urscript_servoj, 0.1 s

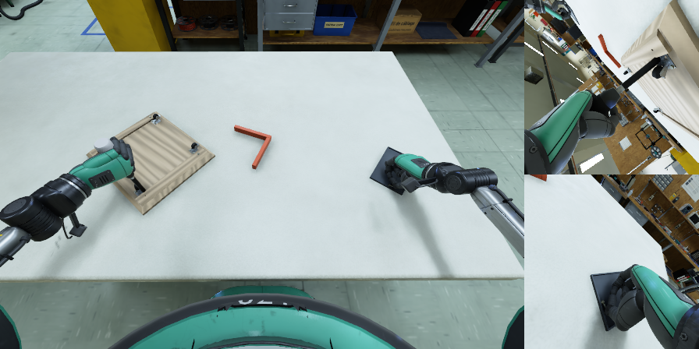R joints -8 47 0 100 47 -42 -1, 457 -379 -3, 8 1 -100, 99 15 8, 0, tips 18 42 104, 19 53 106, 7 45 63, -10 43 56, -22 42 51. L joints -35 51 13 119 -32 6 -16, 463 345 151, 96 27 -10, -25 95 16, 0, tips 35 -64 102, 20 -39 66, 5 -37 66, -9 -33 62, -22 -32 59. Torso joints 280. Base. Head 0 52. Camera 110 0 561, 54 0 -84, 0 -100 0
servoj([-0.1453, 0.8271, -0.0053, 1.7465, 0.8261, -0.7265, -0.0255]) # right
rq_move(255) # right
set_thumb([0.018, 0.042, 0.104]) # right
set_index([0.019, 0.053, 0.106]) # right
set_middle([0.007, 0.045, 0.063]) # right
set_ring([-0.010, 0.043, 0.056]) # right
set_little([-0.022, 0.042, 0.051]) # right
servoj([-0.6185, 0.8868, 0.2317, 2.0847, -0.5545, 0.1129, -0.2843]) # left
rq_move(255) # left
set_thumb([0.035, -0.064, 0.102]) # left
set_index([0.020, -0.039, 0.066]) # left
set_middle([0.005, -0.037, 0.066]) # left
set_ring([-0.009, -0.033, 0.062]) # left
set_little([-0.022, -0.032, 0.059]) # left
set_torso([0.280])
set_base([0.000, 0.000, 0.0000])
set_head([0.0012, 0.9076])

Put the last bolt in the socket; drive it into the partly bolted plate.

servoj([-0.1400, 0.8235, -0.0130, 1.7361, 0.8243, -0.7234, -0.0301]) # right
set_thumb([0.019, 0.045, 0.103]) # right
set_index([0.020, 0.050, 0.105]) # right
set_middle([0.007, 0.044, 0.063]) # right
set_ring([-0.011, 0.043, 0.055]) # right
set_little([-0.021, 0.042, 0.051]) # right
servoj([-0.6160, 0.8834, 0.2265, 2.0802, -0.5566, 0.1159, -0.2870]) # left
set_thumb([0.035, -0.066, 0.102]) # left
set_index([0.021, -0.046, 0.056]) # left
set_middle([0.005, -0.045, 0.061]) # left
set_ring([-0.010, -0.041, 0.056]) # left
set_little([-0.021, -0.040, 0.048]) # left
set_base([0.000, 0.000, 0.0001])
set_head([0.0027, 0.9076])
